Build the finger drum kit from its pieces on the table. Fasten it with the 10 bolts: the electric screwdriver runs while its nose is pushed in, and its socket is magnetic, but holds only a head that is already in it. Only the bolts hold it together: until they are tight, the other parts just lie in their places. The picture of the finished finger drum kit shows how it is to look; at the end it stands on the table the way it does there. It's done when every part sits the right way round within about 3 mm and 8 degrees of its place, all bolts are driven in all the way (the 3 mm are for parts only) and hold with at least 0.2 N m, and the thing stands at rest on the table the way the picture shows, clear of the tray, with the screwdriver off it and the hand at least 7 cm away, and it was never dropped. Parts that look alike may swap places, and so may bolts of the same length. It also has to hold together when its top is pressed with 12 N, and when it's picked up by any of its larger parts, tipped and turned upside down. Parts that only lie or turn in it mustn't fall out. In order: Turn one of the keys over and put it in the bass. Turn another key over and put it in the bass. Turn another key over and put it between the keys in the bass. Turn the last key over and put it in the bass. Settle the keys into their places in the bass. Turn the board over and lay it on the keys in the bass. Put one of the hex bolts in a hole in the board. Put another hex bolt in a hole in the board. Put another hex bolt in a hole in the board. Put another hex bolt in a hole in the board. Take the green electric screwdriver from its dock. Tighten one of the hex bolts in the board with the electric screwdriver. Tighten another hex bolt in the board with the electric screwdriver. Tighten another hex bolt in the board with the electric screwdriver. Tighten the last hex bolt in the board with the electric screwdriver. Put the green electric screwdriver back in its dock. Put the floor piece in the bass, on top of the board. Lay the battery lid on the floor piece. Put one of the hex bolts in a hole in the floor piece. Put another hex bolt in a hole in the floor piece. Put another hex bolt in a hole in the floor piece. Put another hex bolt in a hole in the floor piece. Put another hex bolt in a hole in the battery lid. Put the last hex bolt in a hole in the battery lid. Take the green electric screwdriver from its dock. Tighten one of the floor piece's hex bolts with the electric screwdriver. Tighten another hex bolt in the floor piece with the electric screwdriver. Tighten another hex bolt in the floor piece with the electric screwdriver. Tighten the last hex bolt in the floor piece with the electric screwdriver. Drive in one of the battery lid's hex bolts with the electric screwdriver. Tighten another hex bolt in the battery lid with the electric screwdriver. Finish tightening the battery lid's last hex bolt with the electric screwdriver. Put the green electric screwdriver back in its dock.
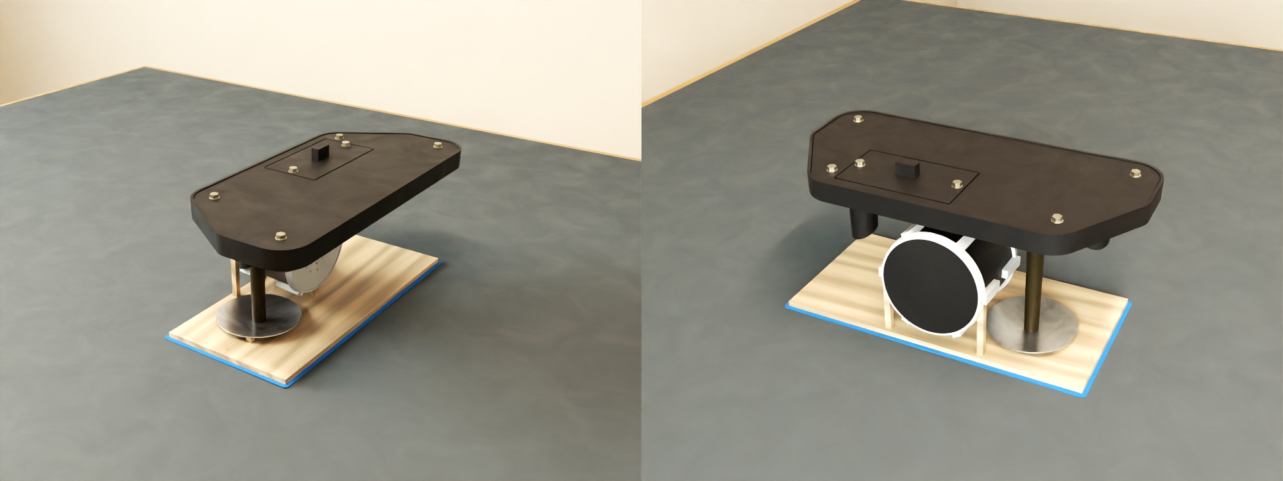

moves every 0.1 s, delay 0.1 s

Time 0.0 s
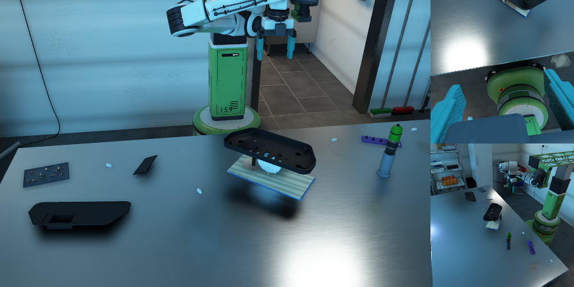C533 R553621562500600500401500486094e476591571

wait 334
R500497500
R500492500
R500485500e500484500
R500478501e499476500
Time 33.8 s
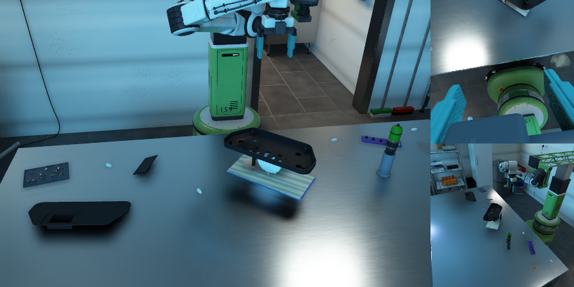C533 R553617562500600500401500486094e477588571

R500473501e499471499
R500470500e499470498
R500467500e499466498
R500465500e499464497
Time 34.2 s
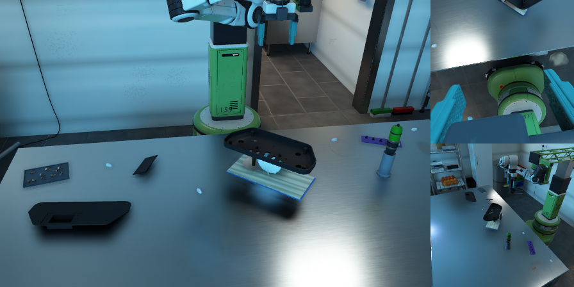C533 R553604562500600500401500486094e477576572

R500465500e498464496
R500467500e498464495
R499470501e497467494
R499475500e496471493
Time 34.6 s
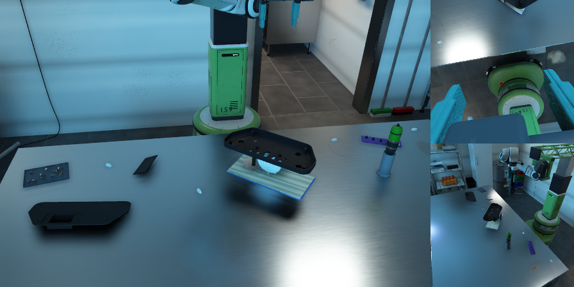C533 R553590562500600500401500486094e477562573

R500480500e496476493
R500486500e497482492
R500493500e497489493
Re497495494
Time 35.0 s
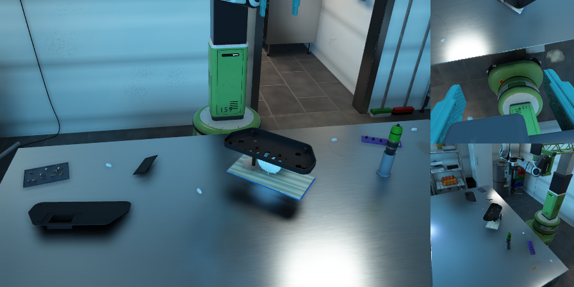C533 R553584562500600500401500486094e477555572

hold
hold
hold
hold
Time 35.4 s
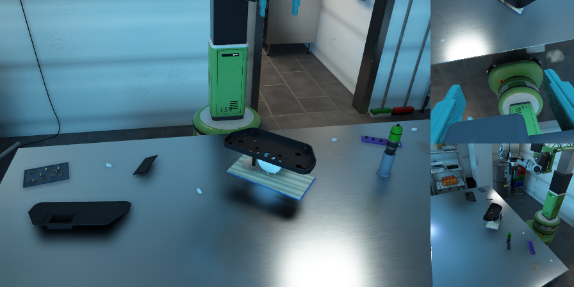C533 R553584562500600500401500486094e477555571

hold
hold
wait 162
R500495501e498490505
R499489500500500500496e496479510
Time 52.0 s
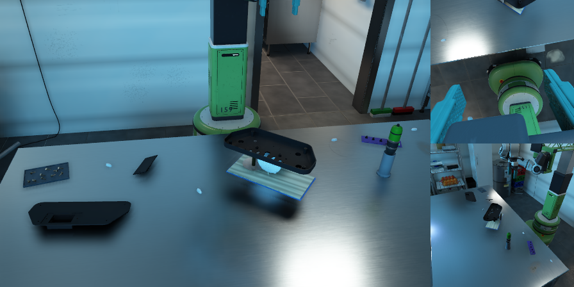C533 R553584562500600500401500486094e476554572

R494493495500502500500e492479515
R488504488500504500490e488486518
R482519482500507500500
R479529479500509500493e483509513
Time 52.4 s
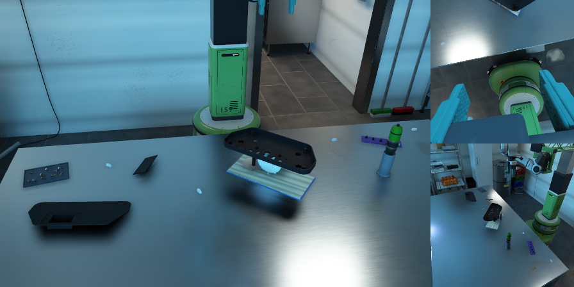C533 R549585557500600500400500492084e472549578

R477537476500510500500e482513512
R475539474500512500493
R475541473500513500500
R474541474499513500493
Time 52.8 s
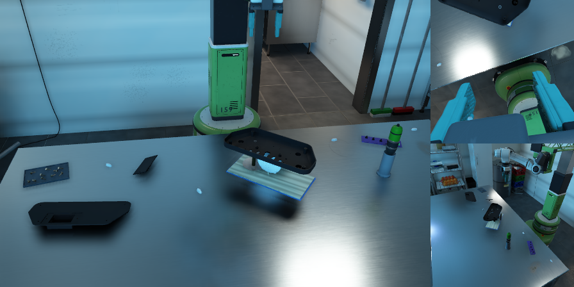C533 R539602546500600501400500509070e465556582

R475541475499513500500
R475542475499514500493
R476542474499514500500
R476542474500514500494
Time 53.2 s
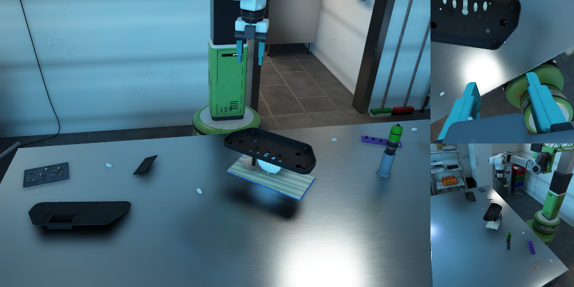C533 R528620535500600500404500529056e461567584

R476543474500514500500
R477543475499514500500
R478543476499513501500
R478543477500513501500
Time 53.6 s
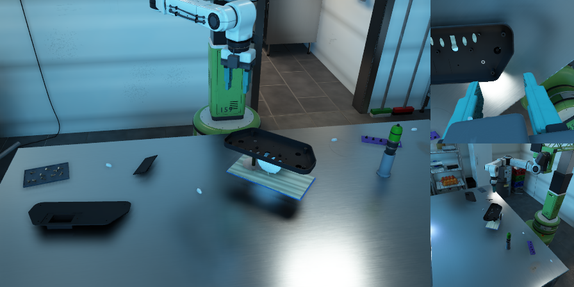C533 R518638525500600500412500547050e461577584

R478544477500513500500
R478544477499513500500
R478544477499512500500
R479544477499512500500
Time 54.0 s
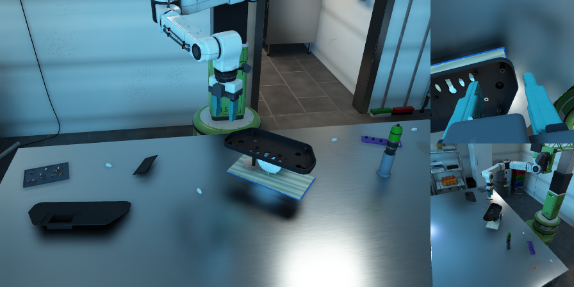C533 R509657515500600500422500563050e463587582

R479545477499511500500
R480546478499511500500
R480545478499510500500
R480544477499510500500
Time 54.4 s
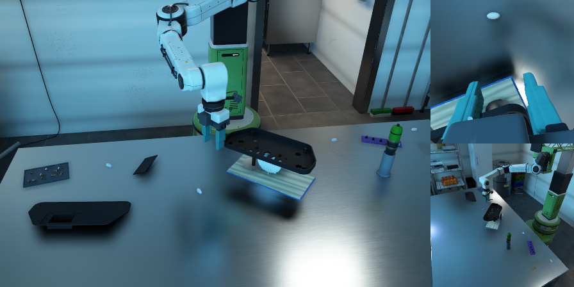C533 R499680504500600500435500576050e468598579

R481543478499509500500
R481541480499507501500
R485536484499505501500
R490530488499504500500
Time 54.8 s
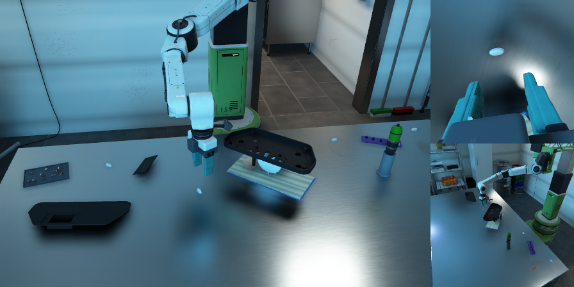C533 R492695498500600500442500582050e478608574

R495522492
R498515496
R500508499
hold
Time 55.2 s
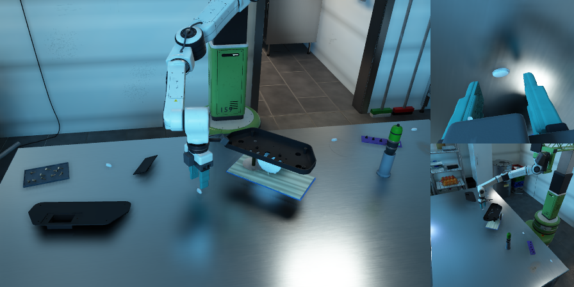C533 R490702496500600500444500583050e483612572

hold
hold
R500500500
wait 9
R500499500500500500481
R500502500
R500507499
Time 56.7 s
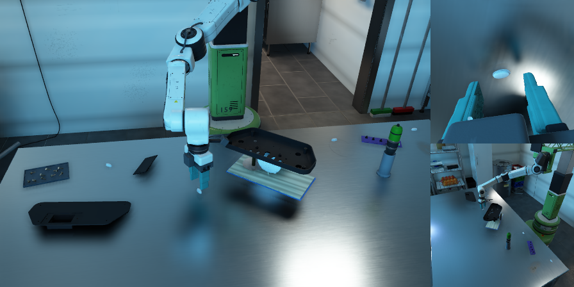C533 R490703496500600499444500583048e483612572

R501512499
R500513499
R500511499
R500509500
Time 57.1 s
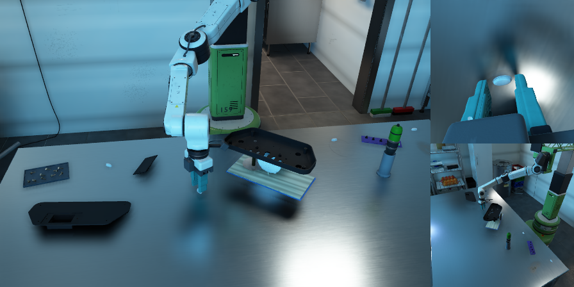C533 R490708495500600500444500583031e487615571

R500507500501500500500
R500506500
R501504500
hold
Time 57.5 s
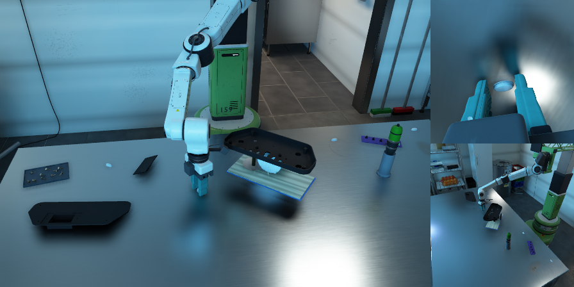C533 R491711495500600501444500583031e489616570

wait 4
R500499500500500500497
hold
R500500500
hold
R500500500500500500497
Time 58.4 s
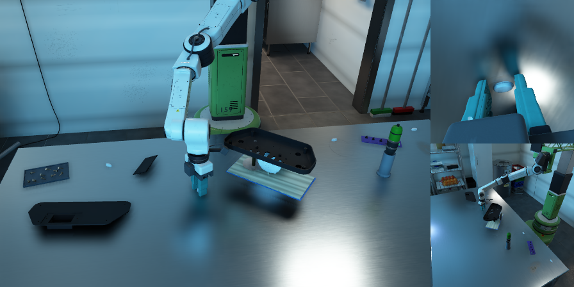C533 R490711495500600501444500583028e490616570

hold
R500500500500500500497
hold
R500500501499500500497
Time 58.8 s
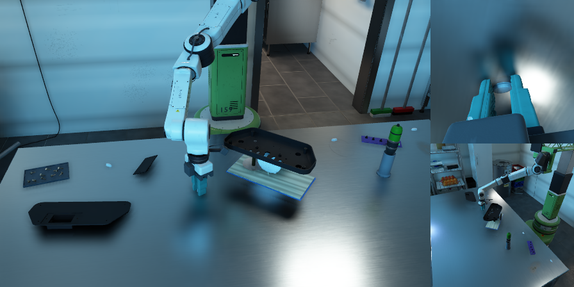C533 R490711495500600501444500583022e490616569

hold
hold
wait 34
R500498500
R500492500
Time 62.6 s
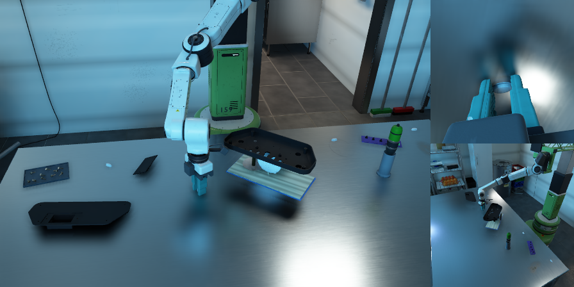C533 R490711495500600500444500583022e488616570

R501484500
R503475501
R507469505501501500500
R515463511501503500500
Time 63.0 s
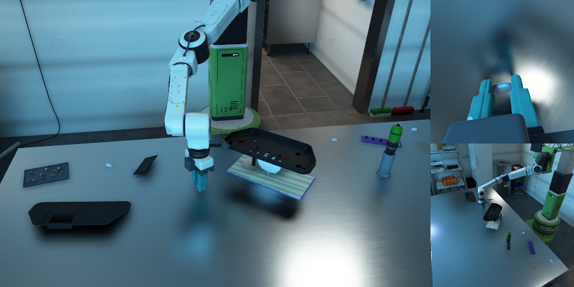C533 R492701496500600500444500583022e482611572

R523461518500505500500
R527458522500506500500e475481514
R529457523501507500500
R530456522501508499500
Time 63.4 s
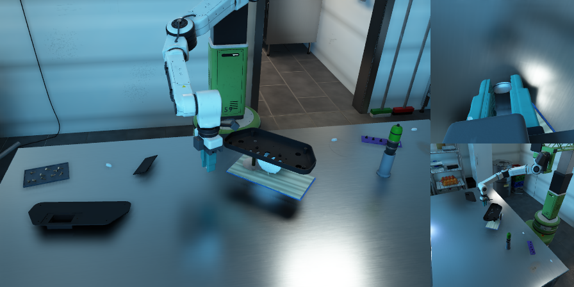C533 R502684504499600499451500587022e471602577

R532459523501509499500
R536466525500510500500
R540475528500511500500
R543484530501513500500
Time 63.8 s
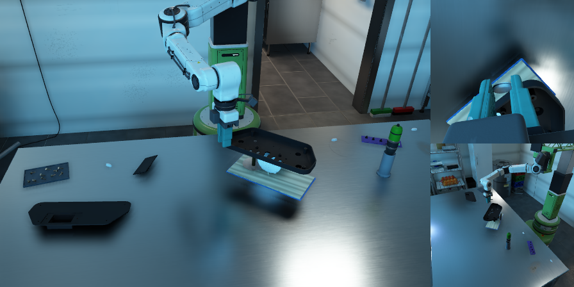C533 R515670513499600499462501592022e467595579

R546492532501515499500
R547497533501515499500e508507494
R546499533500515499500
R546500533500516500500
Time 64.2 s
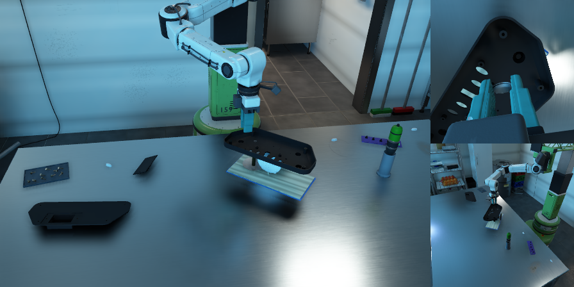C533 R536667528500600499485501599022e470596577

R546502533501516500500
R545506533501515500500
R544512533500514500500e522520487
R541521530500513500500
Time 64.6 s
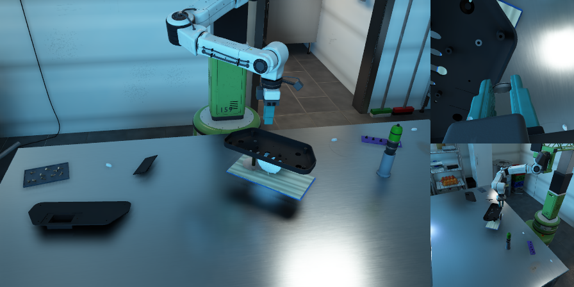C533 R553669541500600500505500600022e478602571

R538529528500513499500
R536532526500512499500
R536533526500511500500
R536534525500510500500
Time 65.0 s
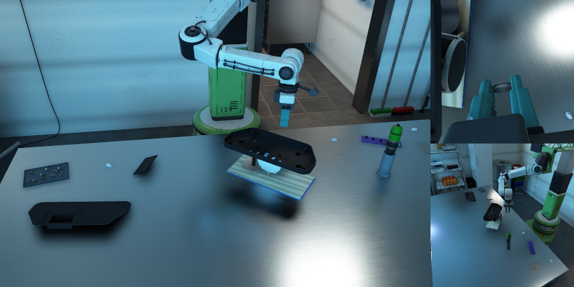C533 R569681552500600500523500597022e490614568

R535534525500510500500e531532501
R534532525500509500500
R532531523500508500500
R528528520500506499500
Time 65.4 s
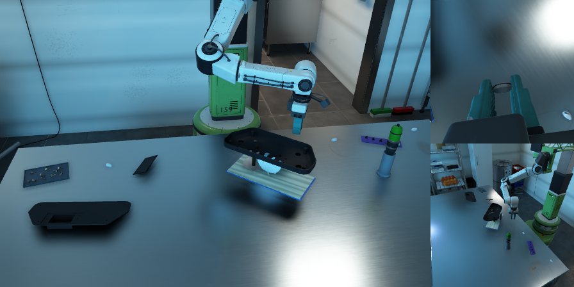C533 R584695563500600500536500593022e504626568

R522523517500505499500
R515518512500504500500
R509515507
R504512503
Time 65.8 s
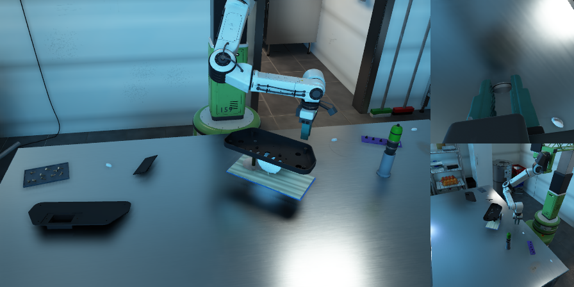C533 R592705569500600500543500590022e511632570

R502510502
R501509501
R500507501
R500504501
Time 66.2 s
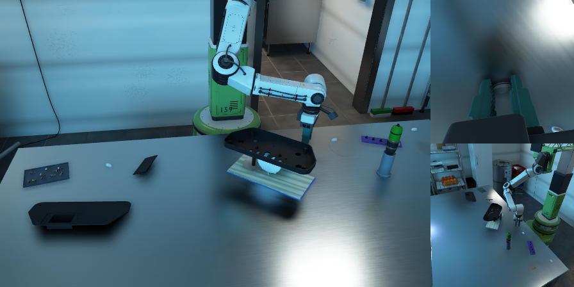C533 R593710570500600500543500590022e512633571

hold
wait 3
R500499500500500500514
hold
hold
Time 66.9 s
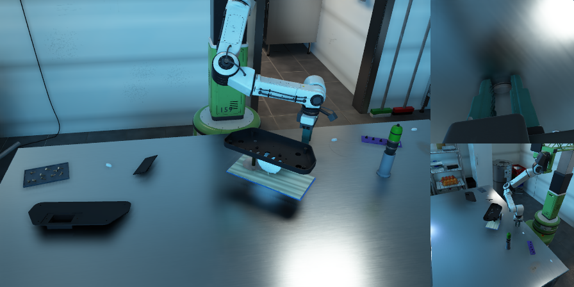C533 R593710570500600500543500590025e512634571

hold
hold
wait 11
R500496500
R501490500
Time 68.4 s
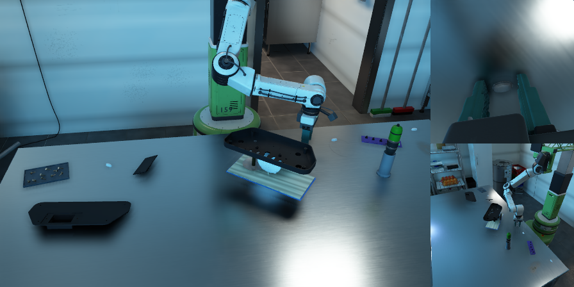C533 R593710570500600500543500590036e512633571

R501487500498500497506e492499502
R500486500496500492500
R500488499493500485515
R500489499490500480500
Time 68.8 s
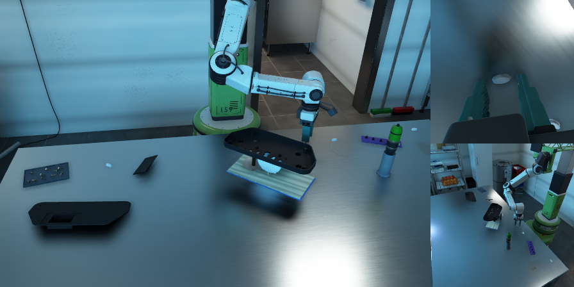C533 R594704570512599495543500590036e505633573

R500490500489500476524
R500490501488500474500
R500491501487500473500
R501491501487500473500
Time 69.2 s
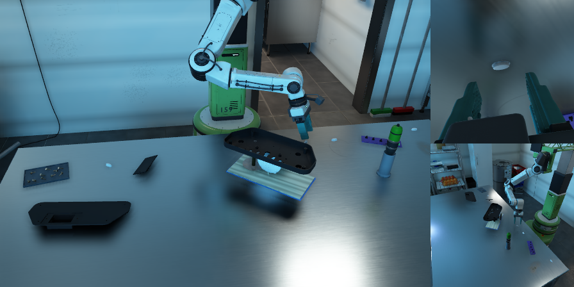C533 R594701570542589480543500590060e484635588

R500492500488500473500
R499493501489500475500e472507547
R499496501490500478500e481511545
R500500501491500482500e490511535
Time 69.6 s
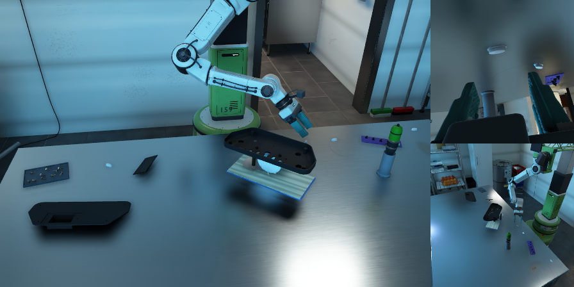C533 R594698570570563467543500590060e473638607

R499505500494500489500e497507521
R500509500
R500509500e503504503
R500505500500499499500
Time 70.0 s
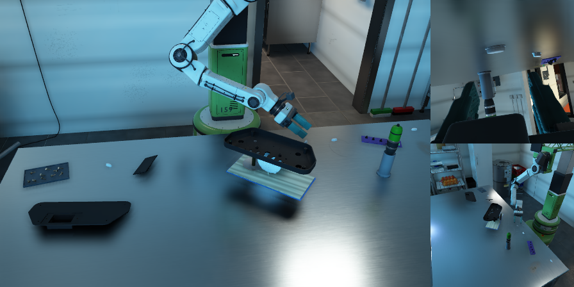C533 R594700570578550463543500590060e472641613

hold
R499500500500500500500
hold
hold
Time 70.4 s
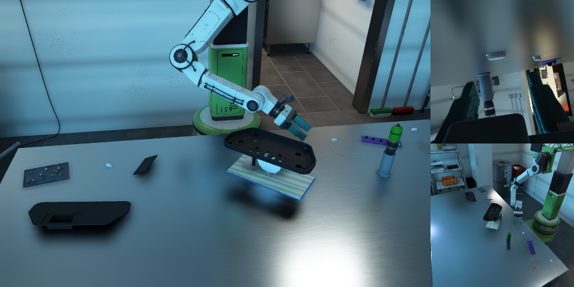C533 R593701570579550463542500591060e472640612

hold
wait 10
R502502500500500500497
R504507498
R505511498e508509504
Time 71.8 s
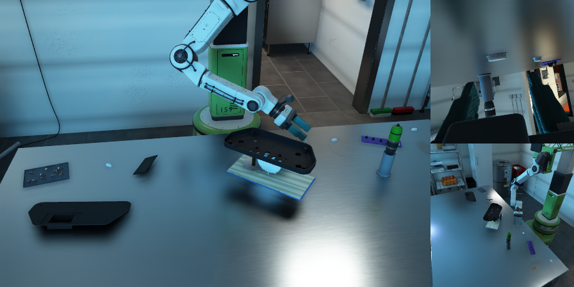C533 R594702570579550463542500591060e473641612

R504511498
R503510499500501500500
R501509499
R501506500
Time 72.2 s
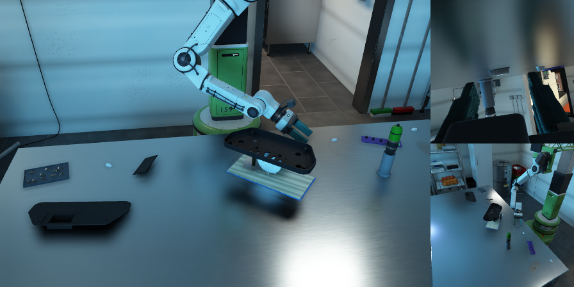C533 R595707569578550463543500590057e476644614

R500503500500500500497
hold
R500500500500500500497
R500499500
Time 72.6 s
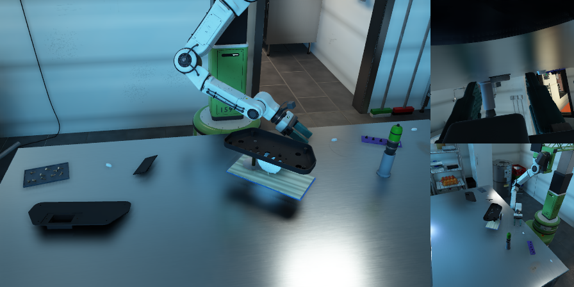C533 R596707569578550463543500590051e476644613

R500499500500500500497
hold
R500500500500500500497
hold
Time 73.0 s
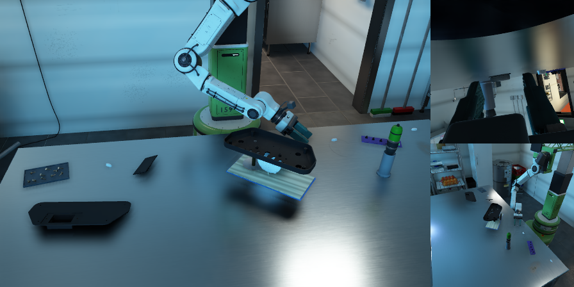C533 R596707569578550463543500590045e476644613

R500500500500500500497
hold
R500499500500500500497
hold
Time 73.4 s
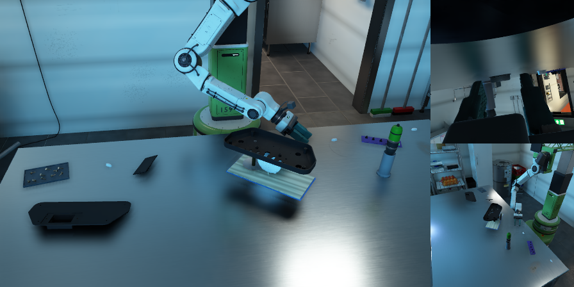C533 R596707569578550463543500590039e476644613

R500500500500500500497
hold
R500500500500500500497
hold
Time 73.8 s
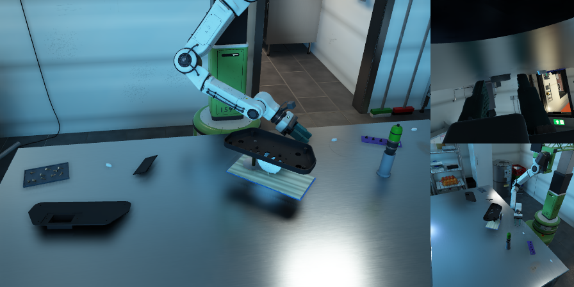C533 R596707569578550463543500590033e476644613

R500499500500500500497
hold
R500500500500500500497
hold
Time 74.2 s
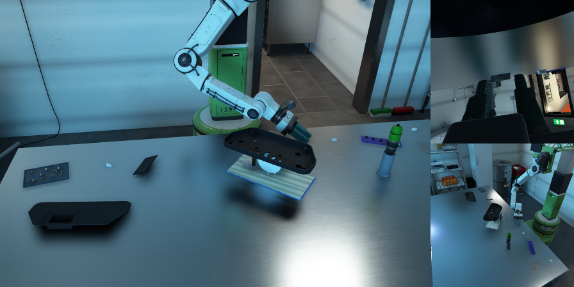C533 R596707569578550463543500590027e476644613

R500500501500500500497
hold
R500499500500500500497
hold
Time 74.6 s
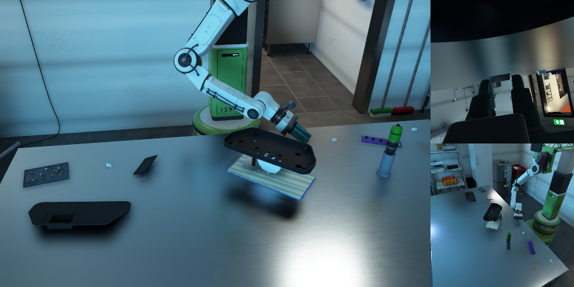C533 R596707569578550463543500590022e476644614

R500500500500500500497
hold
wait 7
R500499500501500502500
R500499499502500505500
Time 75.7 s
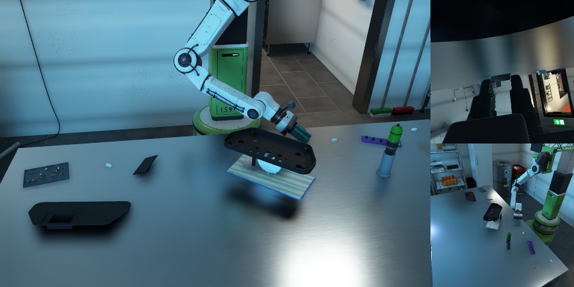C533 R595707569577552463543500590021e476644613

R501498499504500509500
R502498499506500513500e508507501
R503498500508500517500
R502498500509500520497
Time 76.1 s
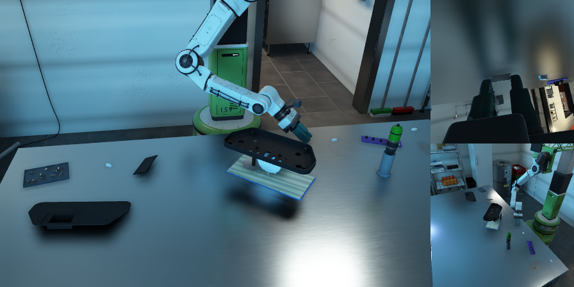C533 R596707569567567468543500590021e480647613

R502499499511500523500
R501500499512500525500
R501501500512500525500
R501502500512500525500
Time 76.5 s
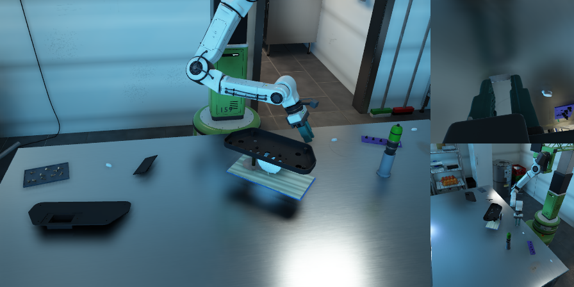C533 R597707568536592483543500591021e493652604

R501503500512500526500
R501503500511500526500
R500504501511500524500e545491462
R500504501510500522500e540480457
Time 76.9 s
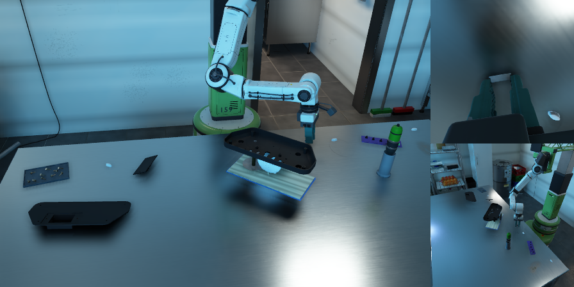C533 R597708569505600498542500591021e513651589

R500504500508500519500e535476459
R500503500507500516500e531478468
R499502500506500511500e523484479
R500500500504500507500
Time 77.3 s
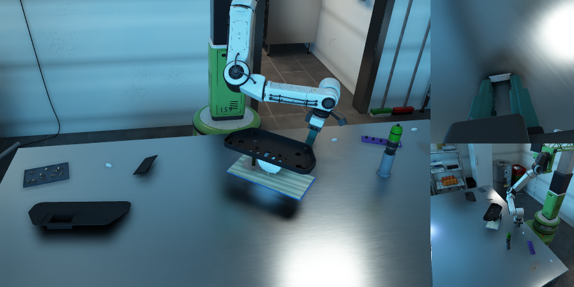C533 R597710569482598508542500591021e526642575

R500500500502500504500e509493493
hold
hold
hold
